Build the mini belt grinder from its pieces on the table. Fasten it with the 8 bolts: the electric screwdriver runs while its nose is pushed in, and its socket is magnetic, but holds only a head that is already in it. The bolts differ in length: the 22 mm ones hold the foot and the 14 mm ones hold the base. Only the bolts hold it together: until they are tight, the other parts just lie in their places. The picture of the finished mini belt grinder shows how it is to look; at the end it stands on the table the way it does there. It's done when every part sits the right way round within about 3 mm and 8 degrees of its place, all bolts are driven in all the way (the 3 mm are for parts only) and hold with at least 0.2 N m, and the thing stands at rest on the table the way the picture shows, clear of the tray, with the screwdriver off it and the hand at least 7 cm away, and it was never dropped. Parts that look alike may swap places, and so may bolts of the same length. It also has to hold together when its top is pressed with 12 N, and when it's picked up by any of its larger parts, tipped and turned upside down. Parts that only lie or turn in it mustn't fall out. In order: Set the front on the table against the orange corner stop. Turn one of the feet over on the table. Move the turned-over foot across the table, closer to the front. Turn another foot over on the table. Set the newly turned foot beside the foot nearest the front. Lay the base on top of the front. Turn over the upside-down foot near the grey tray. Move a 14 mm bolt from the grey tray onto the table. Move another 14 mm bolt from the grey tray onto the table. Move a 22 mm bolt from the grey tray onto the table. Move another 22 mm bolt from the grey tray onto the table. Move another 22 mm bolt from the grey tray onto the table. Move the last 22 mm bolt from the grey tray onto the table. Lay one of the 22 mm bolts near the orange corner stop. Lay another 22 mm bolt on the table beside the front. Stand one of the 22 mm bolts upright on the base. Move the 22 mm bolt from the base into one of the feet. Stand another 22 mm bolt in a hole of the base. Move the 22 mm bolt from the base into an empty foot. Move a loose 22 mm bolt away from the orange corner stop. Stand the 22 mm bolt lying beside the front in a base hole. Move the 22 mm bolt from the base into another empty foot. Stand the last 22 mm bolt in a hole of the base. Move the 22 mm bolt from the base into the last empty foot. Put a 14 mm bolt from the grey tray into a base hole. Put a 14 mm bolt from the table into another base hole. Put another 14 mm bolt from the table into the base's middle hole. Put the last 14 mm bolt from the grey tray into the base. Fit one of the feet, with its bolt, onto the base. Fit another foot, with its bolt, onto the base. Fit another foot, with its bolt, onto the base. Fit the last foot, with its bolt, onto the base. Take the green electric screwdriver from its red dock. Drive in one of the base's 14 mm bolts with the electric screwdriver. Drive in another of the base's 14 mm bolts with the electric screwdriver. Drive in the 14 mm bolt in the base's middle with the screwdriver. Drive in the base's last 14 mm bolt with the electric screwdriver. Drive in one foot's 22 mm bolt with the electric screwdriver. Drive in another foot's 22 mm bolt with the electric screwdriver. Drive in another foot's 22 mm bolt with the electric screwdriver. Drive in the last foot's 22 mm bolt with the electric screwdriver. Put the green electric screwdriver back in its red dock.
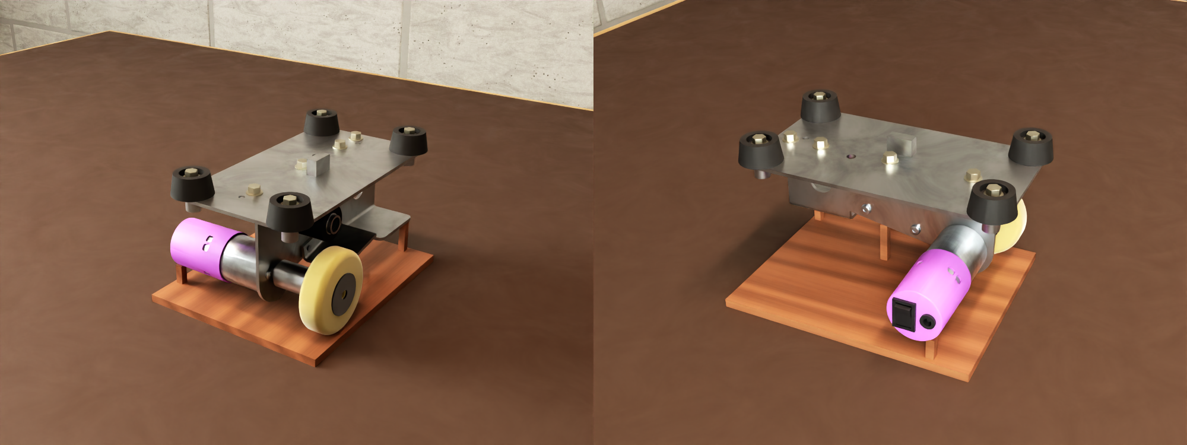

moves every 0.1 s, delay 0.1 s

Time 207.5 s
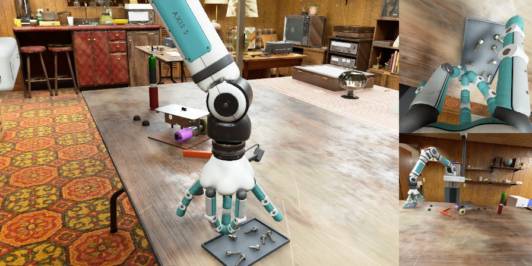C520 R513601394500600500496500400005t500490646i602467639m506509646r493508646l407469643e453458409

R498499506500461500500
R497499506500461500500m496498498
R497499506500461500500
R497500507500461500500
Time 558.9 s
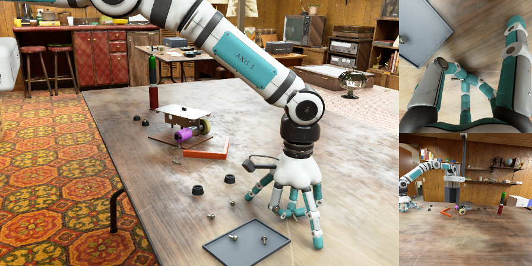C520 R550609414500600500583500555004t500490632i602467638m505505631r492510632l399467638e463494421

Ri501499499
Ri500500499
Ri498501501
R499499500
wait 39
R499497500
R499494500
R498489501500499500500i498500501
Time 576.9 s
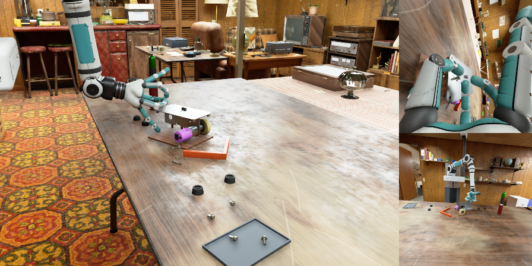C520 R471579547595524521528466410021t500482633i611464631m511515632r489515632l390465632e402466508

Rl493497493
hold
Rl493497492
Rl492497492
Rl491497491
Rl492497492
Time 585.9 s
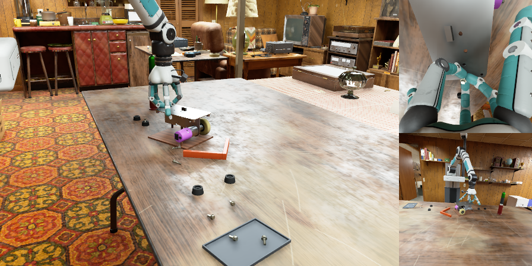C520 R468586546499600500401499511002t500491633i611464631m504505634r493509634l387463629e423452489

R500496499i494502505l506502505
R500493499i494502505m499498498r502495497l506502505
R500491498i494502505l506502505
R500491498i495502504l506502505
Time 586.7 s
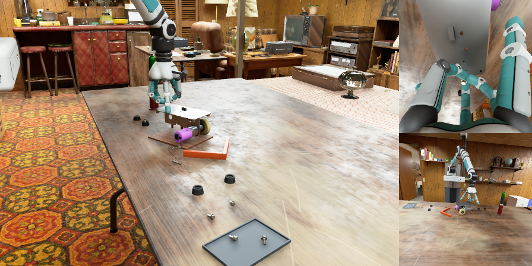C520 R468583546499600500401499511001t500493633i601467639m505506632r494509634l399467639e422450488

R499499498i494502503
Ri494502503
Ri496501503r502494496
hold
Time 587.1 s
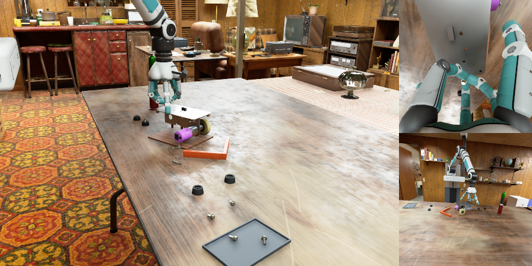C520 R468583546499600500401499511001t500493633i596469641m505506632r494508633l401468641e422450488

hold
hold
Ri501500499m500499500
Rt500504497
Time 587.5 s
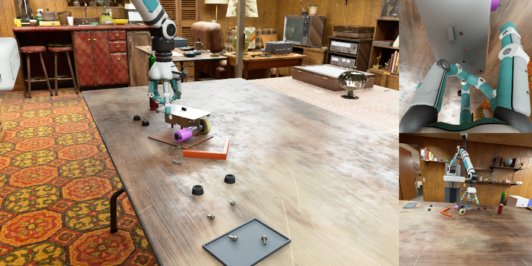C520 R468583546499600500401499511001t500493633i594469643m505506632r494508633l402468641e422450488

R499495500t500509493i502499498m497496496r505491492l495498496
R497491501t500513488i501500499m494492492r508487488
R490491509t500515486i498501501m493490490r509485486l496499497
R481494520i496501502l497499498
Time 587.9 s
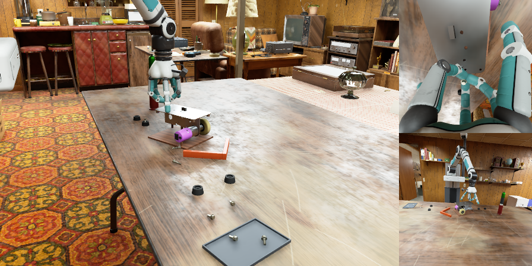C520 R468581547499600500401499511000t500494633i595469642m505505632r494508633l402468641e422449488

R473498531i495502503l498499499
R468501536
R466502538
R466501538i498500501m493491491
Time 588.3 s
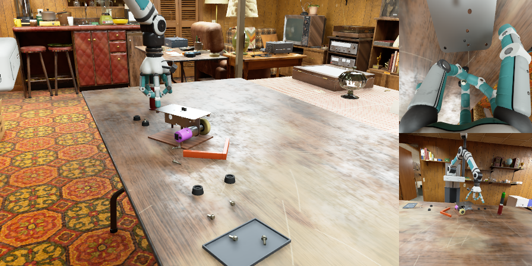C520 R457581559499600499401499511000t500494633i591471644m505505632r494508633l400467640e416451493

R468507535
R472516531i499500500r509485486l501500500
R475526527
R478531524l502501501
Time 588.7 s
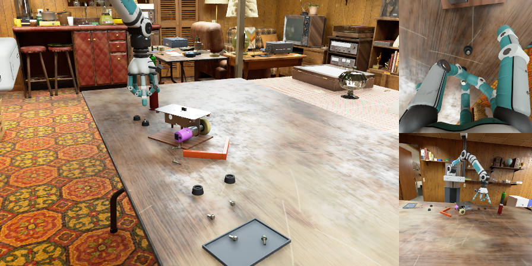C520 R444585574499600499401500511000t500494633i589471645m505505632r494508633l400467640e409459502

R481532520t500515486l504502503
R483528517l505502503
R486521512
R491514508l501500500
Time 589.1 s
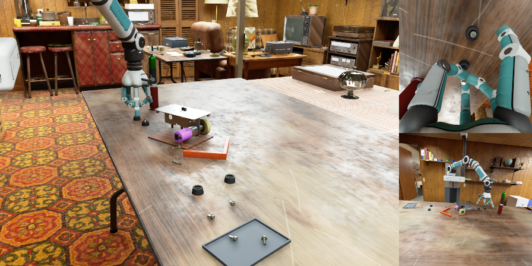C520 R435598584499600499401499511000t500494633i589471645m505505632r494508633l404469642e406473509

R496507504l502501501
R498502501m494491492r508485485l502501501
Rl503501501
hold
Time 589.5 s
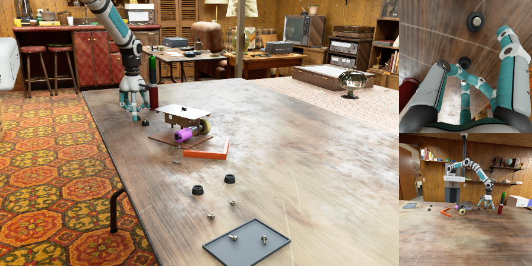C520 R433603586499600499401499511000t500494633i589471645m505505632r494508633l407470643e405477510

Rl502501501
Rl502500501
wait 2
Rr508484485
R500499498
R502500497
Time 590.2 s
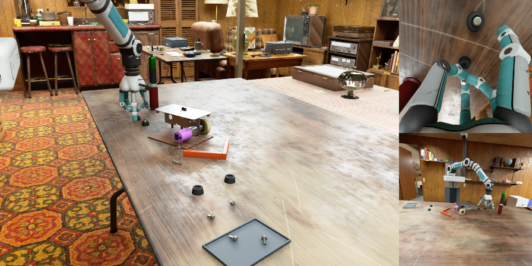C520 R433602586499600500401499511000t500494633i589471645m505505632r494508633l411471645e405477510

R504501495
R505504493m494492492
R504505492t500515485
R502506494
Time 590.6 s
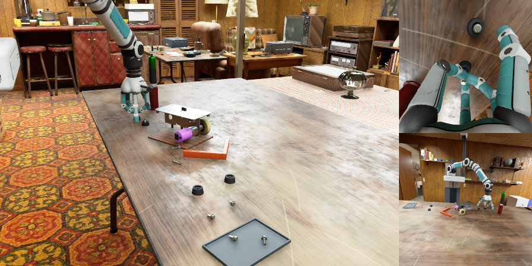C520 R435604584499600500401499511000t500494633i589471645m505505632r494508633l411471645e406477510

R501504498
R500502499
hold
Rm494492493
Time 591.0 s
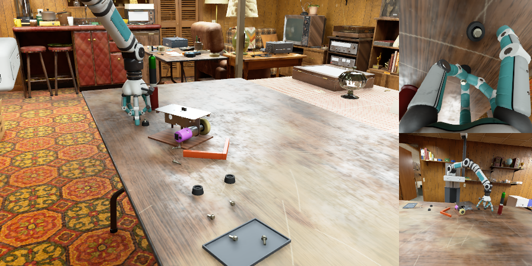C520 R435606584499600500401499511000t500493633i589471645m505505632r494508633l411471645e407479510

hold
hold
hold
hold
R500500499m495492493
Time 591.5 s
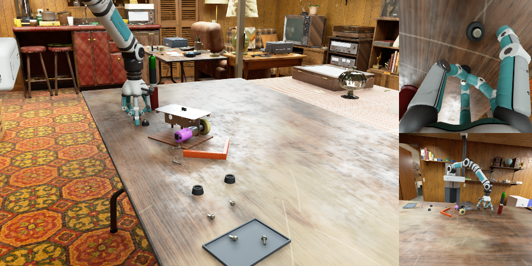C520 R435606584499600500401499511000t500493633i589471645m504505632r494508633l411471645e407479510

hold
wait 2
Rr509484484
hold
hold
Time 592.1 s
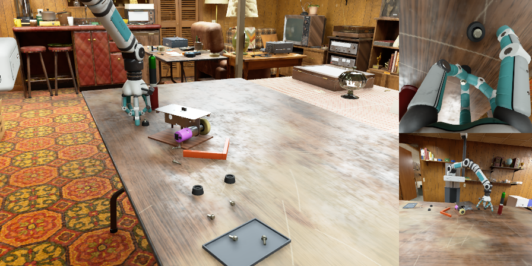C520 R435606584499600500401499511000t500494633i589471645m505505632r494507633l411471645e407479510

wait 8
Rm495493494
R499499498
R499498498
hold
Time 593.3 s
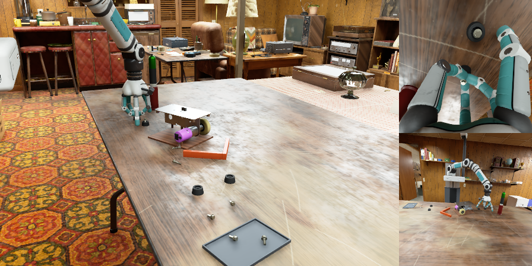C520 R435606584499600500401499511000t500494633i589471645m505505632r493507633l411471645e407479510

R498498499
hold
hold
hold
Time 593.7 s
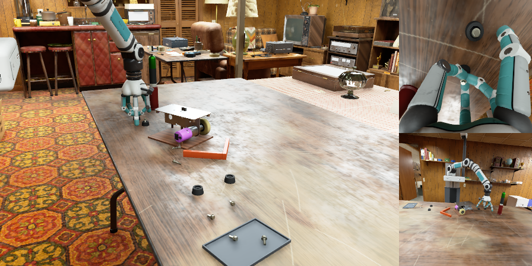C520 R435606584499600500401499511000t500494633i589471645m505505632r493507633l411471645e406478510

hold
Rr510484484
hold
hold
R500500498
hold
R499500499
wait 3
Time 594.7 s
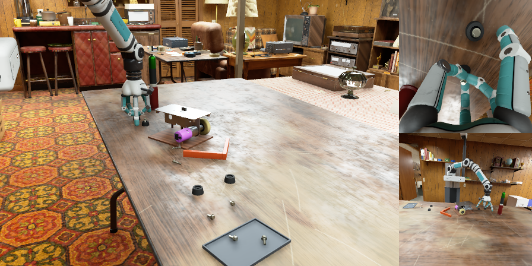C520 R435606584499600500401499511000t500494632i589471645m505505632r494507633l411471645e406478510

hold
hold
Rr510484483
R499499498t499516485
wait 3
R500500499
hold
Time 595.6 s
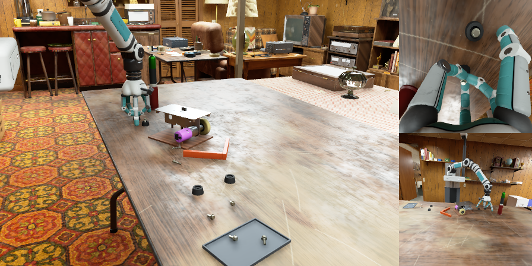C520 R435606583499600500401499511000t500494633i589471645m505505632r493507633l411471645e406478510

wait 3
Rm495494495
hold
hold
Rt499515485
R499499498t499515485
R499497498t499515485
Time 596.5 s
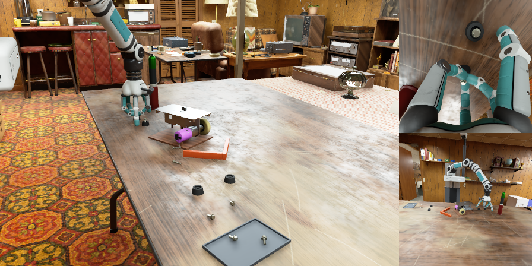C520 R435606584499600500401499511000t500494633i589471645m505505632r494508633l411471645e406478510

R500497498t499516485
R501498499t499516485
R501499499t499516485
Rt499515485
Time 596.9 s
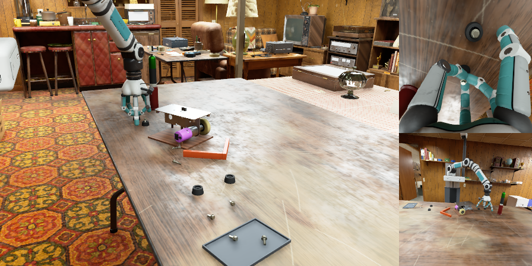C520 R435606583499600500401499511000t500494633i589471645m505505632r494508633l411471645e406478510

Rt499515485
Rt499515485
Rt499515485
Rt499516485
R500500499t499516485
Rt499515485
R499500499t499515485
R499500498t499515485
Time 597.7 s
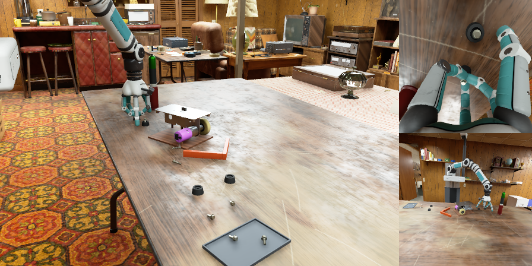C520 R435606583499600500401499511000t500494633i589471645m505505633r494508633l411471645e407478510

Rt499516485
Rt499515485
Rt499515485
Rt499515485
Rt499516485
Rt499516485
Rt499515485
R499499499t499515485
Rt499515485
Rt499516484
Rt499516484
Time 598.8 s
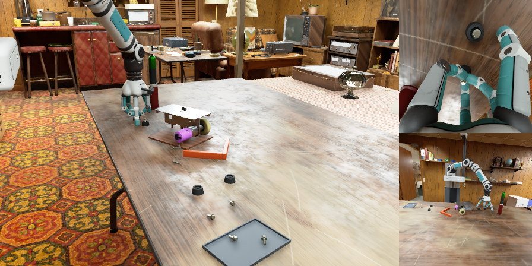C520 R435606583499600500401499511000t500494633i589471645m505505633r494508633l411471645e407478510

Rt499515484
Rt499515484
Rt499516484
Rt499516484r511484482
Rt499516484
Rt499515484
Rt499515484
Rt499516484
Rt499516484
R500498499t499516484
Rt499516484
Rt499515484
R500498499t499516484
Rt499516484m495495495
Rt499516484
Rt499516485
Rt499516485
Rt499516485
R500500499t499516485
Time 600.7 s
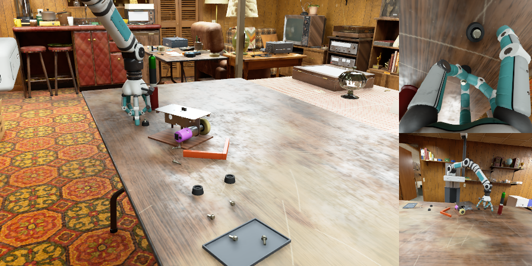C520 R435606583499600500401499511000t500494633i589471645m505505633r494508633l411471645e407478510

Rt499515484
R499500499t499515484
R499500499t499516485m495495496
Rt499516485
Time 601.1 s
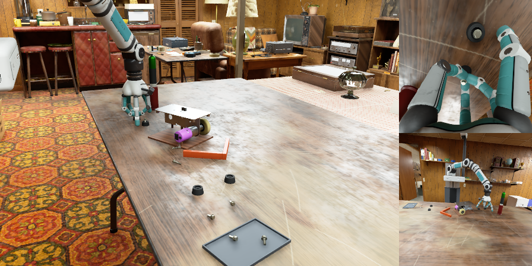C520 R435606584499600500401499511000t500494633i589471645m505505633r494508633l411471645e407479510

Rt499516485
R500499499t499516484
R500500498t499515484
Rt499515484
R499500499t499516484
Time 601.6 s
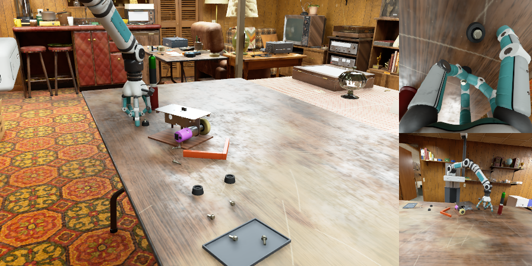C520 R435607583499600500401499511000t500494633i589471645m504505633r494508633l411471645e407479510

Rt499516484
Rt499516484
Rt499516484
Rt499516484
Rt499516484
Rt499516484
Rt499516484
Rt499516484
Rt499516484
Rt499516484
Rt499516484
Rt499516484
Rt499513488m496496497r509486486
Rt500505496m499498499r504494495
Rt500499500m500501500r500500501
Rr500501500
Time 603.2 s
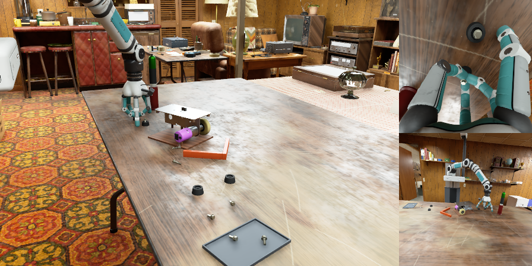C520 R435607584499600500401499511000t500494633i589471645m505505633r494508633l411471645e407479510

Rt500499500m501501500r499501500
Rt500499500m501501500r499501500
Rt500497500m502503500r498502500
Rt500492500i507498497m504506500r496506500l493498497
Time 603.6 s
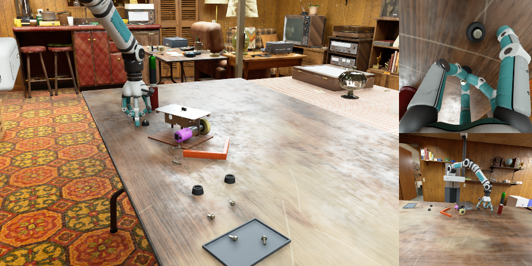C520 R435607584499600500401499511002t500492633i589471645m505506633r493509633l411471645e407479510

Rt500488500i515495491m505508500r493509500l487496492
Rt500486500i516495491m505508501r492511500l487496492
Rt500488500i514496490r495508500l488496492
Rt500495500i510497492m502504500r499502500l488497491
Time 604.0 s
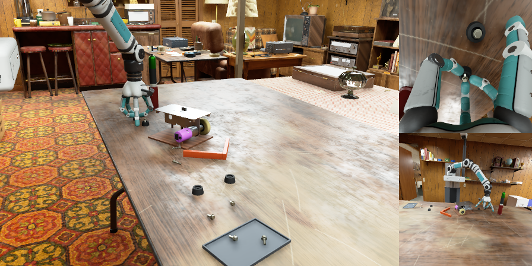C520 R435607584499600500401499511024t500479632i604466637m510513632r486518632l399467638e407480510

Rt500502500i507498494r502498500l491497493
Rt500505500m502503500r503496500
Ri503499498m501501500l496499496
hold
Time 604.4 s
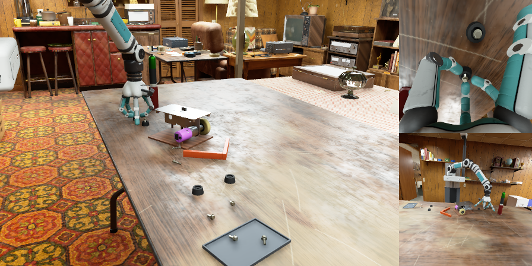C520 R435607584499600500401499511026t500479632i612464630m512517632r488517632l389464631e407480510

Rl499500499
hold
Ri502499498
hold
Ri502499498
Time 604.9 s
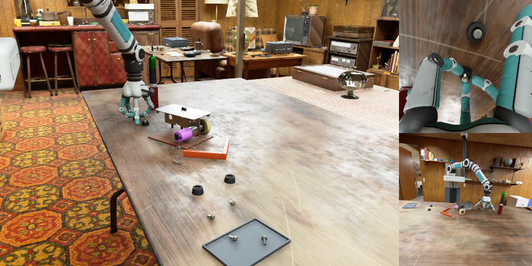C520 R435607584499600500401499511024t500480632i611464631m512517632r488516632l387464629e407480510

hold
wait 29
R500494499
R500488499
R500483499
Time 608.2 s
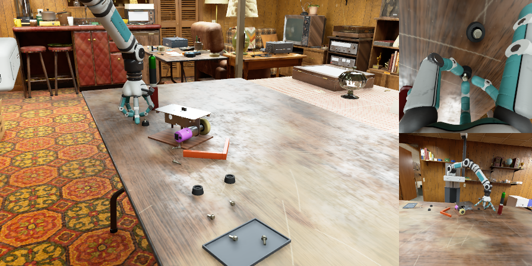C520 R435606584499600500401499511024t500480632i613463629m512517632r488516632l387464629e407479510

R500483498
R500488499
hold
hold
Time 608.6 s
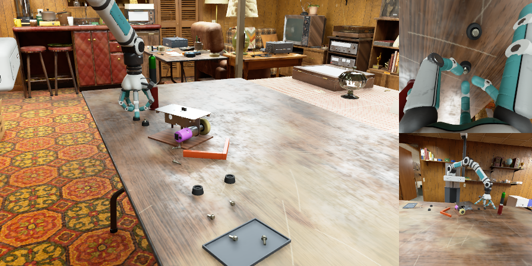C520 R435601584499600500401499511024t500480632i613463629m512517632r488516632l387464629e406474509

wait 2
Rt500500501m500500501r500501501
Rt500492507m504506507r495507507
Rt500472515m517523516r482524516
Rt500446516m531543516r468544516
Rt500444508m533545508r467545508
Rt500461499r477531499
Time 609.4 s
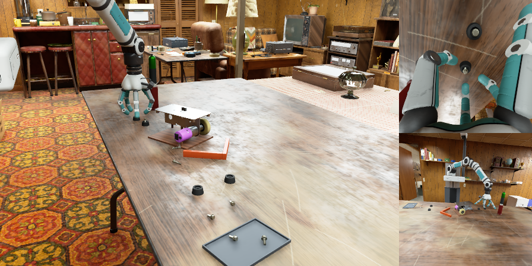C520 R435601584499600500401499511078t500452648i613463629m527538648r473538648l387464629e406474509

Rt500479496m514519496r487518496
Rr494509497
hold
Rt500499499m501501499
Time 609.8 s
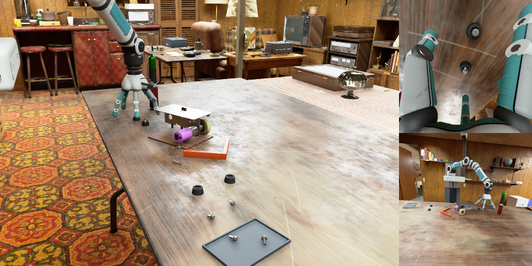C520 R435601584499600500401499511158t500411647i613463629m552572648r448571647l387464629e406474509

hold
hold
hold
hold
hold
